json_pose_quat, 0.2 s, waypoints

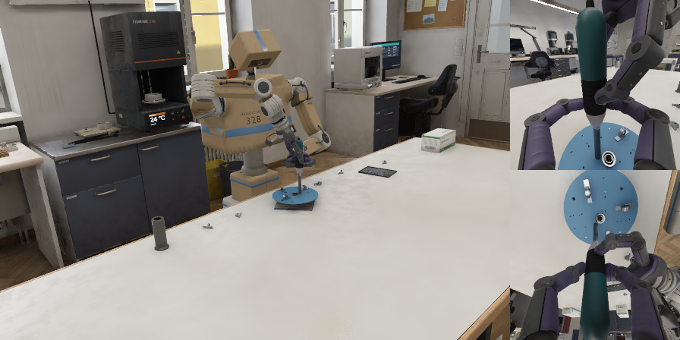R 446 -131 182, 15 39 -91, -94 35 0, 24, tips 0 -20 145, 0 21 146. L 454 -135 156, 74 -68 1, -68 -74 1, 24, tips 0 21 129, 0 -20 130. Base. Camera 1533 -1213 643, -74 59 -31, 64 77 -7
{"right": {"position": [0.446, -0.131, 0.182], "rotation": [0.177, -0.559, 0.801, 0.121], "gripper": 0.024, "thumb": [0.000, -0.020, 0.145], "index": [0.000, 0.021, 0.146]}, "left": {"position": [0.454, -0.135, 0.156], "rotation": [0.259, 0.657, -0.254, 0.661], "gripper": 0.024, "thumb": [0.000, 0.021, 0.129], "index": [0.000, -0.020, 0.130]}, "base": [0.000, 0.000, 0.000]}

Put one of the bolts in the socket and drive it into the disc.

{"right": {"position": [0.446, -0.131, 0.181], "rotation": [0.177, -0.559, 0.801, 0.122], "gripper": 0.009, "thumb": [0.000, 0.007, 0.132], "index": [0.000, -0.021, 0.123]}, "left": {"position": [0.454, -0.135, 0.154], "rotation": [0.259, 0.658, -0.254, 0.660], "gripper": 0.010, "thumb": [0.000, 0.005, 0.121], "index": [0.000, 0.007, 0.115]}}
